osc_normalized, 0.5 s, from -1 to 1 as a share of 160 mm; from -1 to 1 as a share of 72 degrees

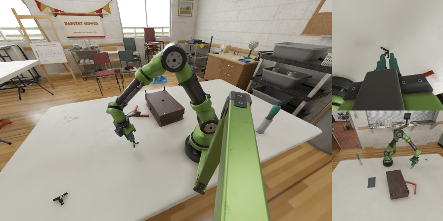R 361 132 63, -3 -13 -99, 98 -18 -1, 14. Camera 16 421 561, 33 -73 -60, -91 -41 0

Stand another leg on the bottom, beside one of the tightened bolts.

[-0.009, -0.018, -0.153, 0.000, 0.000, 0.000, 0.71]
